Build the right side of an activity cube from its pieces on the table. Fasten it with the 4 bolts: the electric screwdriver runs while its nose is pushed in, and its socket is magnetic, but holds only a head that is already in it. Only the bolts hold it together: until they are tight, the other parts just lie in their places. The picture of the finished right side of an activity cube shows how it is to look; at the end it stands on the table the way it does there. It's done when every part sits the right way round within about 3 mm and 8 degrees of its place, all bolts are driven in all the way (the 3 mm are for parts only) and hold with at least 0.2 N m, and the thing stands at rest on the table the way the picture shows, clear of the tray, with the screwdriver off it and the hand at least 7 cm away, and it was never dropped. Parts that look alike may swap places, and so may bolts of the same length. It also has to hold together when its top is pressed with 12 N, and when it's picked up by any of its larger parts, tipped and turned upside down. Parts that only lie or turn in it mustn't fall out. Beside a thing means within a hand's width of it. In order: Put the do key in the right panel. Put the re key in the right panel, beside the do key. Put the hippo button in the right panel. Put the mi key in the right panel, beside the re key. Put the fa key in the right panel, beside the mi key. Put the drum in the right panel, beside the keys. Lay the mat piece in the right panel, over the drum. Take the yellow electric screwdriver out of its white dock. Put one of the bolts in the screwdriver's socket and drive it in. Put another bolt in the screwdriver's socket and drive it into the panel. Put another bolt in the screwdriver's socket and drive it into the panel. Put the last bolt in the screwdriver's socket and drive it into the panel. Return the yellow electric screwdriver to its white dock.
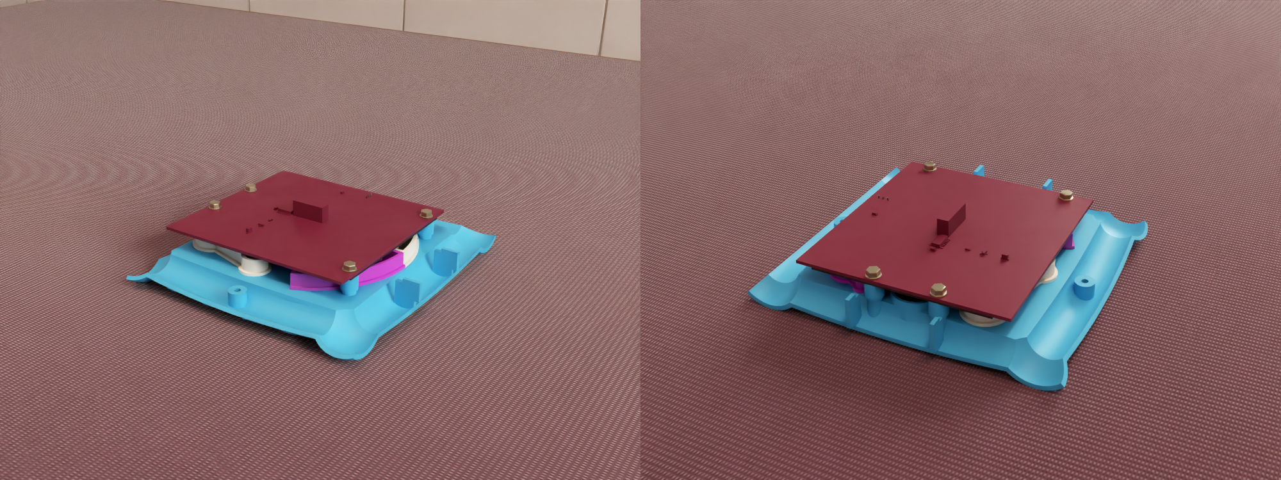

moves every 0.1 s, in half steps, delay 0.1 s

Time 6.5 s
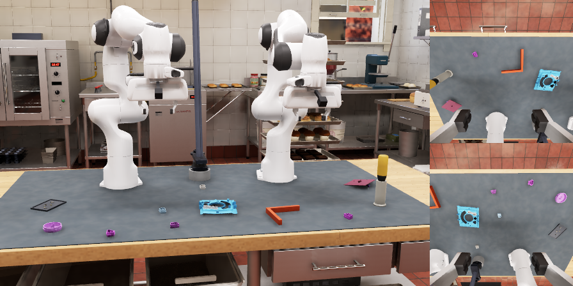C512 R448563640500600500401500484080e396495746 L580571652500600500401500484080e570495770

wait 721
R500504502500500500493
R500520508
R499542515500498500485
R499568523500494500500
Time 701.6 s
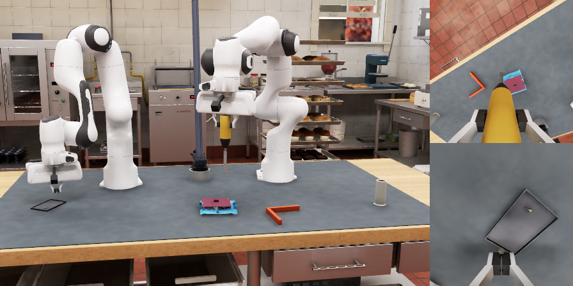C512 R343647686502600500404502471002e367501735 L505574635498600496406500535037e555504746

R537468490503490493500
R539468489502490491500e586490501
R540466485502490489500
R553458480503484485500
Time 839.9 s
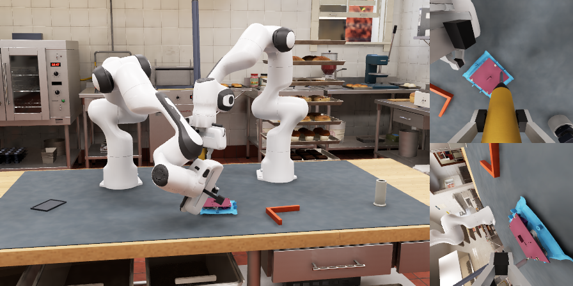C512 R498636655560540570451587492000e410533686 L485611679496600496425500567037e554500757

R497514515522502532500
R495514513520502532500
R495516513520502532500
R497514515520502532500
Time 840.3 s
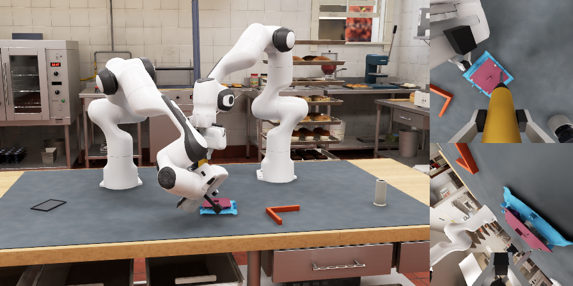C512 R497639658551542575431572506000e413535685 L485611679496600496425500567037e554500757

R495514515518502533500
R495516515516504533500
R495516513516504535500
R495514513516504535500
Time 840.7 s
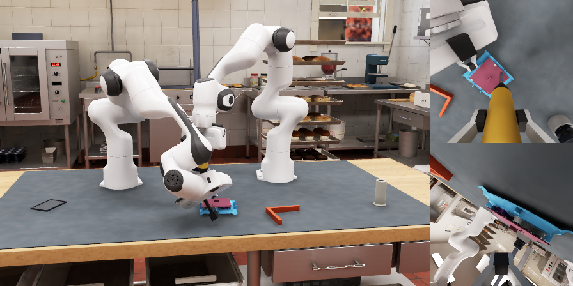C512 R496642661542543580416551517000e417536686 L485611679496600497425500567037e554500757

R497514513514502534500
R497514515514502534500
R497514515514504536500
R497514515512504534500
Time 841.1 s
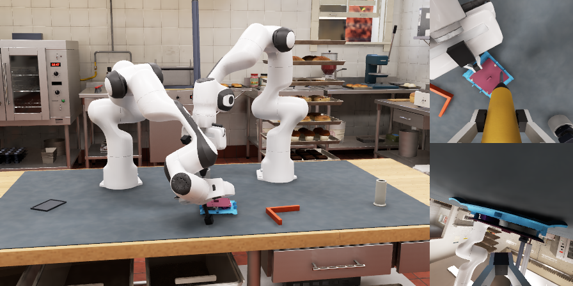C512 R495645664533544584406524524000e421539686 L485611679496600497425500567037e554500757

R500514516509502533500
R501516520508502525500
R503518522505502515500
R500516516
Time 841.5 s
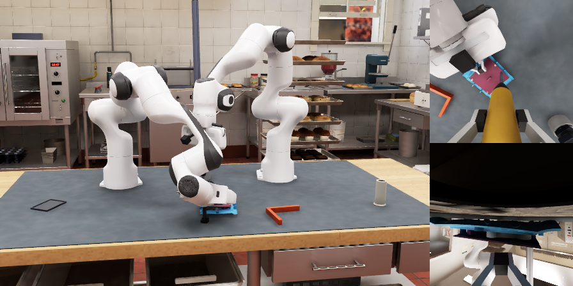C512 R495649668525544586404502527000e425541687 L485611679496600497425500567037e554500757

R501510506
hold
R500504500
R500504500
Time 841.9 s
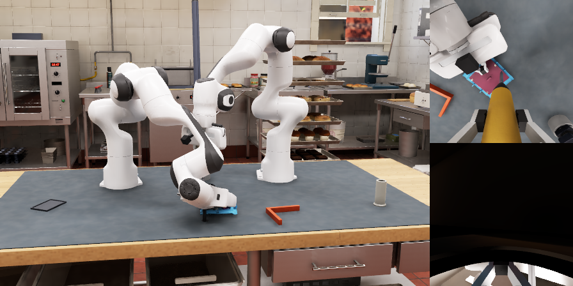C512 R495651670525544586404500528000e426542686 L485611679496600497425500567037e554500757

R500506500
hold
R500508500
hold
hold
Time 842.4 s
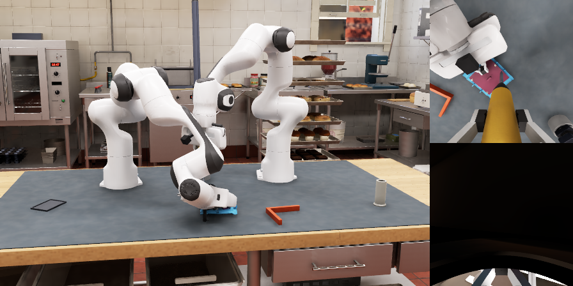C512 R495651670525543587404501527000e426542686 L485611679496600496425500567037e554500757

R498508498
hold
hold
R498508498498500502500
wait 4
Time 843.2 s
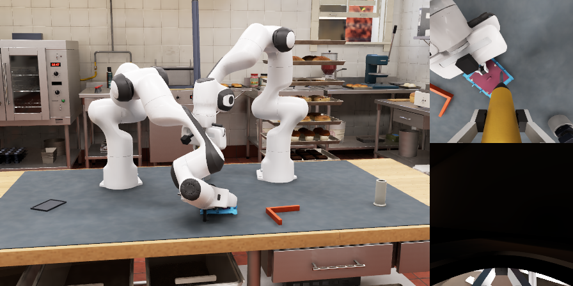C512 R495651670525544587404500527000e426542686 L485611679496600496425500567037e554500757

hold
hold
hold
hold
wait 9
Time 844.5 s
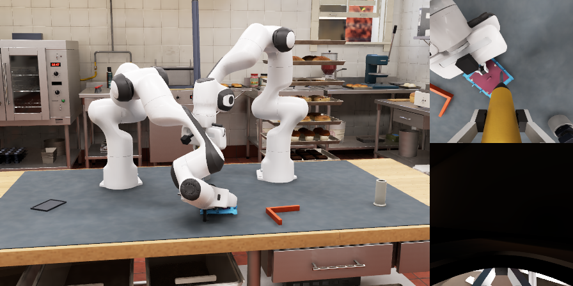C512 R495651670525544587404500527000e426542686 L485611679496600496425500567037e554500757

hold
hold
hold
hold
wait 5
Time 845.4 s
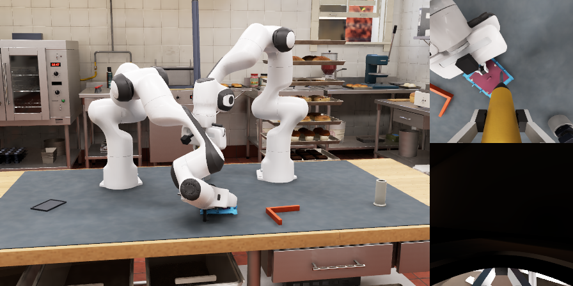C512 R495651670525544586404500527000e426542686 L485611679496600496425500567037e554500757

hold
hold
hold
hold
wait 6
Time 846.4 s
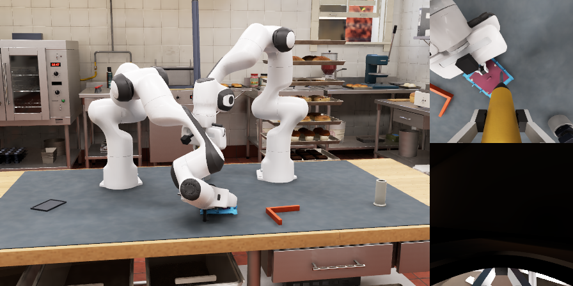C512 R495651670525544586404500527000e426542686 L485611679496600496425500567037e554500757

hold
hold
hold
hold
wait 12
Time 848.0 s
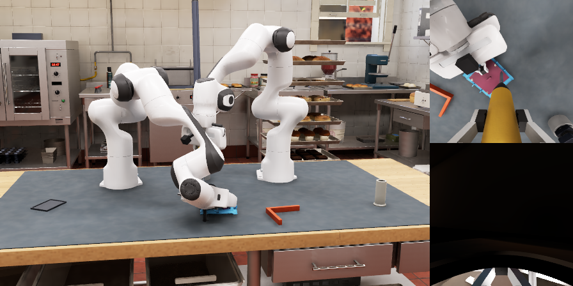C512 R495651670525544586404500527000e426542686 L485611679496600496425500567037e554500757

hold
hold
hold
hold
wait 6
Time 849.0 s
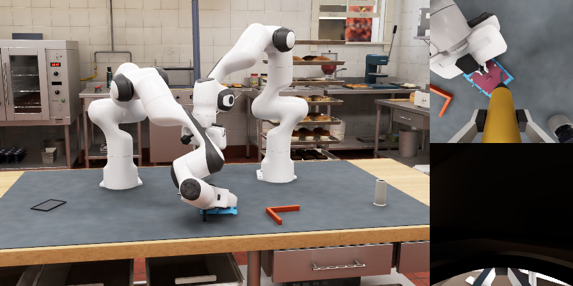C512 R495651670525544586404500527000e426542686 L485611679496600496425500567037e554500757

hold
hold
hold
hold
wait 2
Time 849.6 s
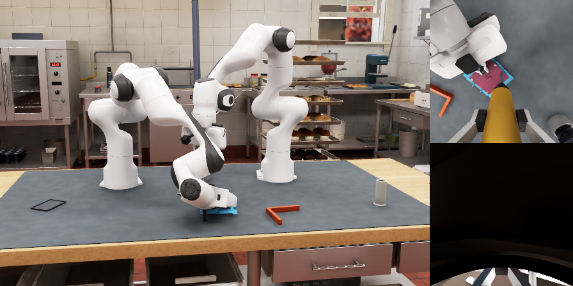C512 R495651670525544586404500527000e426542686 L485611679496600496425500567037e554500757

hold
hold
hold
hold
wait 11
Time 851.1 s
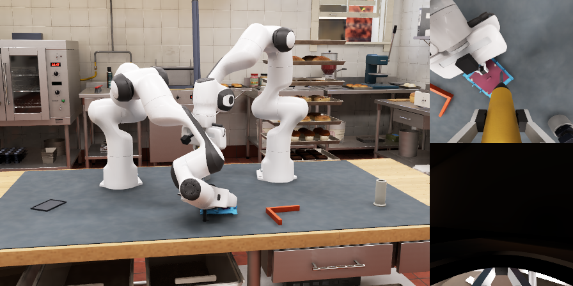C512 R495651670525544586404500527000e426542686 L485611679496600496425500567037e554500757

hold
hold
hold
hold
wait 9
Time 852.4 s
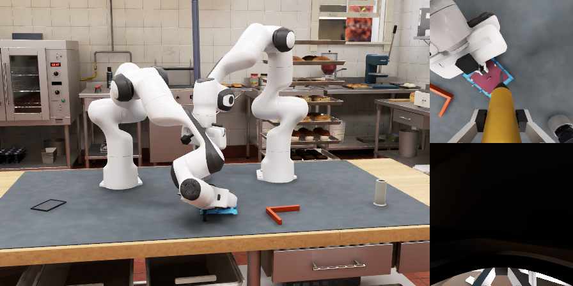C512 R495651670525544586404500527000e426542686 L485611679496600496425500567037e554500757

hold
hold
hold
R498508500
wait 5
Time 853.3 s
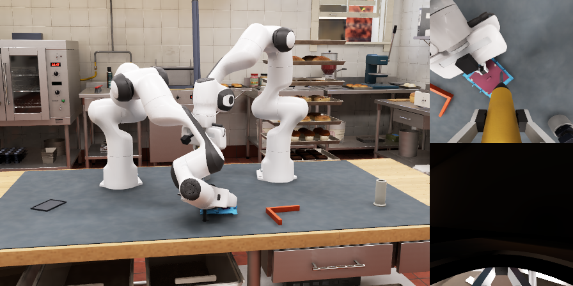C512 R495651670525544586404500527000e426542686 L485611679496600496425500567037e554500757

hold
hold
hold
hold
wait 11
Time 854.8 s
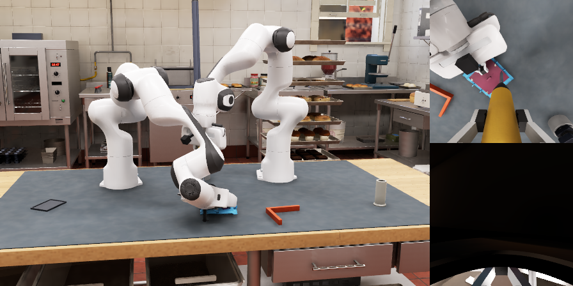C512 R495651670525544586404500527000e426542686 L485611679496600496425500567037e554500757

hold
hold
hold
hold
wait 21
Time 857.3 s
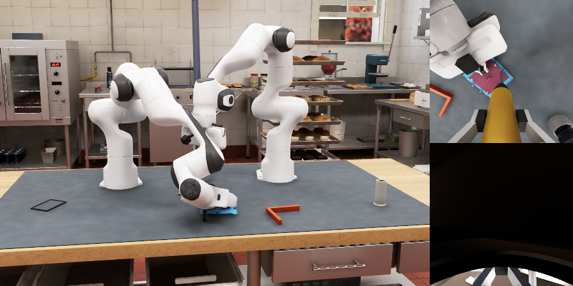C512 R495651670525544586404500527000e426542686 L485611679496600496425500567037e554500757

hold
hold
hold
hold
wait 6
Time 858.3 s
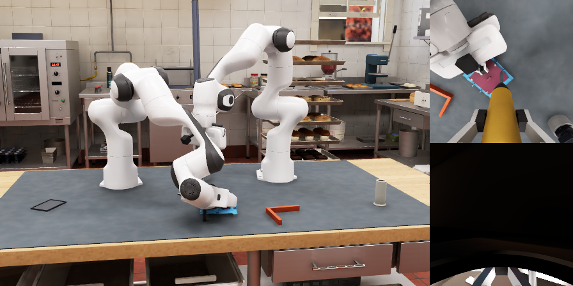C512 R495651669525544586404500527000e426542686 L485611679496600496425500567037e554500757

hold
hold
hold
hold
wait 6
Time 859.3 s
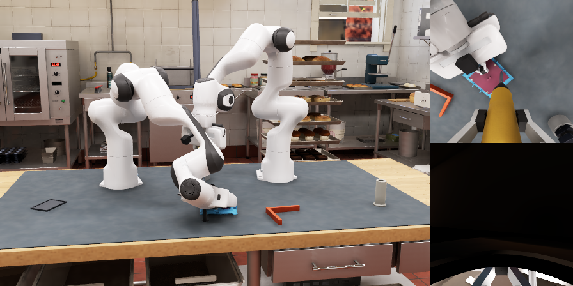C512 R495651669525544586404500527000e426542686 L485611679496600496425500567037e554500757

hold
hold
hold
hold
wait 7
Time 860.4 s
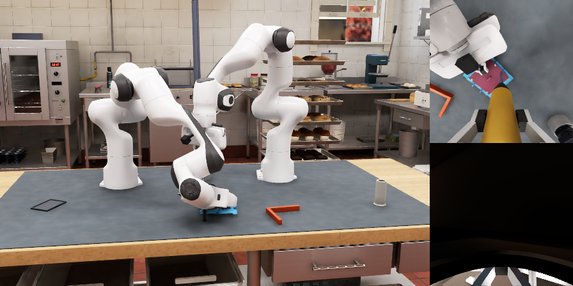C512 R495651669525544586404500527000e426542686 L485611679496600496425500567037e554500757

hold
hold
hold
hold
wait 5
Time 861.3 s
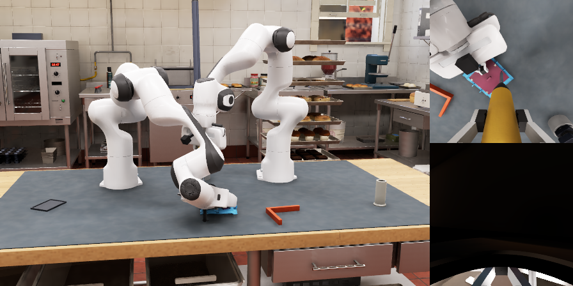C512 R495651669525544586404500527000e426542686 L485611679496600496425500567037e554500757

hold
hold
hold
hold
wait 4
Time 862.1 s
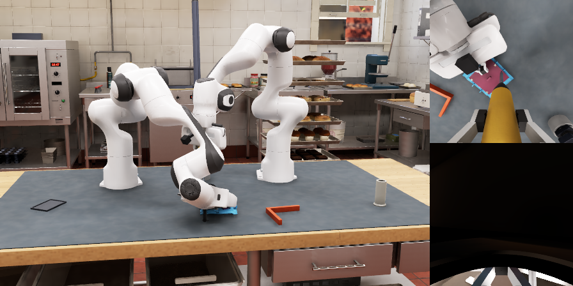C512 R495651669525544586404500527000e426542686 L485611679496600496425500567037e554500757

hold
hold
hold
hold
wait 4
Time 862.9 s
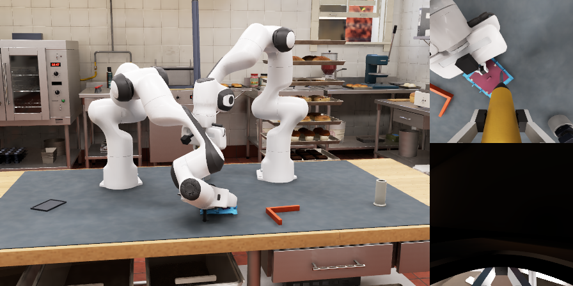C512 R495651669525544586404500527000e426542686 L485611679496600496425500567037e554500757

hold
hold
hold
hold
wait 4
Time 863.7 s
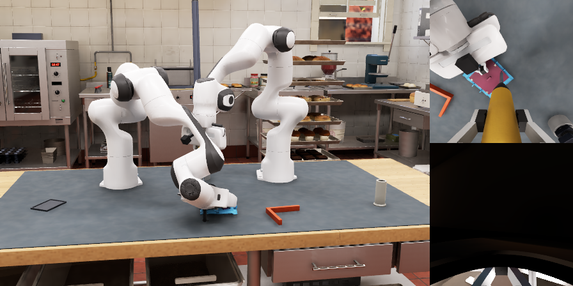C512 R495651669525544586404500527000e426542686 L485611679496600496425500567037e554500757

hold
hold
hold
hold
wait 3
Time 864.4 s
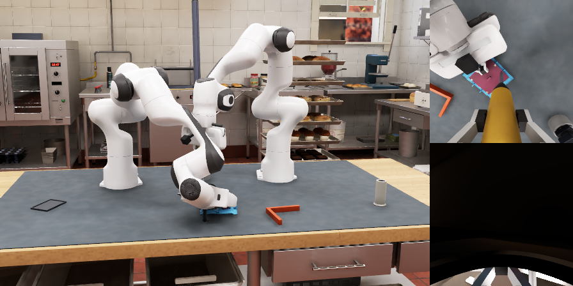C512 R495651669525544586404500527000e426542686 L485611679496600496425500567037e554500757

hold
hold
hold
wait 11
L500500500
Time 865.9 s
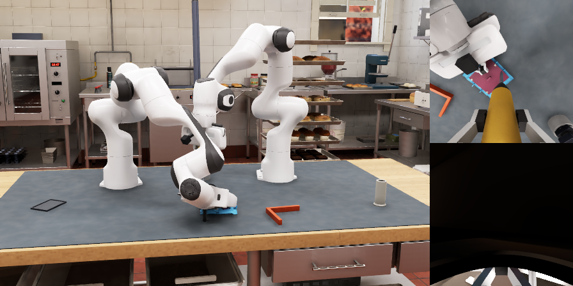C512 R495651669525544586404500527000e426542686 L485611679496600496425500567037e554500757

L498504498
L497508497
L498506498
L500502500
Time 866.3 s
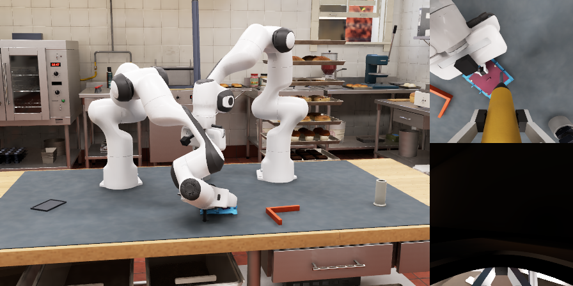C512 R495651669525544586404500527000e426542686 L484612678496600497425500567037e553500756

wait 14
L500500500
hold
L500502500
L500500498
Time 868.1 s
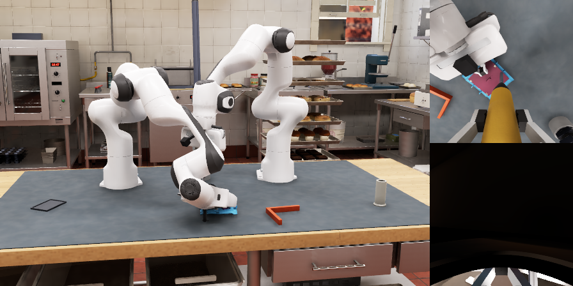C512 R495651669525544586404500527000e426542686 L484612678496600497425500567037e553500756

L502500498
L502498500
hold
L498498502
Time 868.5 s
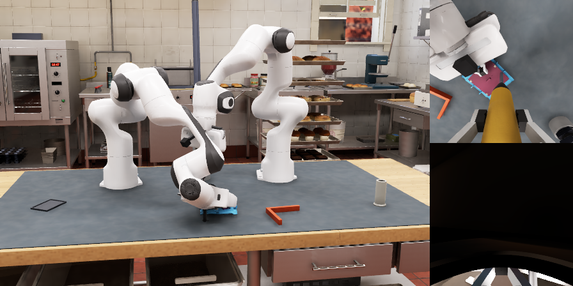C512 R495651669525544586404500527000e426542686 L484613678496600497426499567037e553500755

hold
L498498498
L500500498
L502502500
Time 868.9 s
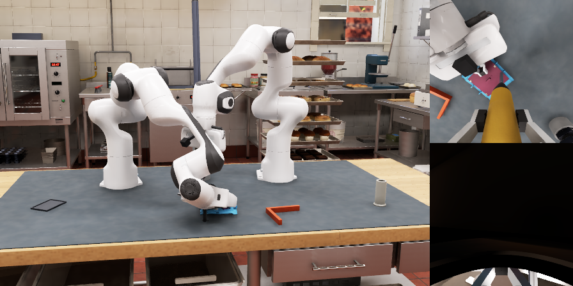C512 R495651669525544586404500527000e426542686 L484613678496600496425500567037e553500755

L502502500
L502502500
L500502500
L500502500
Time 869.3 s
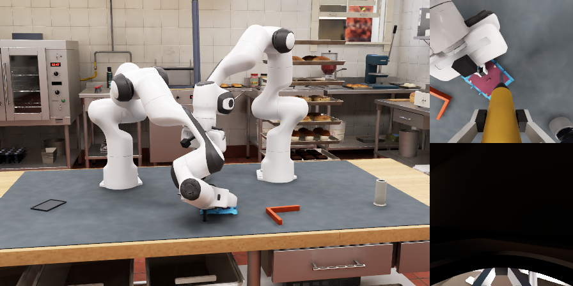C512 R495651669525544586404500527000e426542686 L484614678496600497426499567037e553501755

L500502500
L500504500
L500506500
hold
R500500500 L500498500
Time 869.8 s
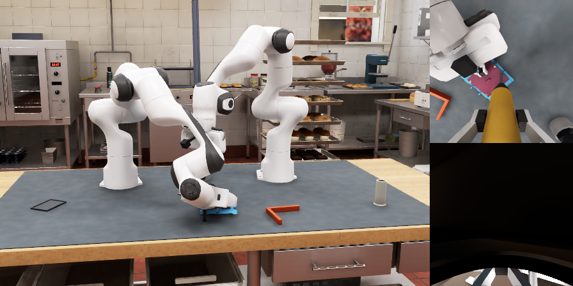C512 R495651669525544586404500527000e426542686 L484614678496600497425499567037e553501754

hold
hold
hold
hold
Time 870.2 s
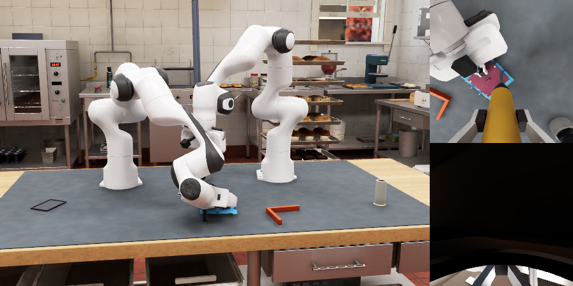C512 R495651670525544586404500527000e426542687 L484614678496600497425499567037e553501755

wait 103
L500502500
L500506500
L502508500
L502510500
L500508500498500500500
L500508502
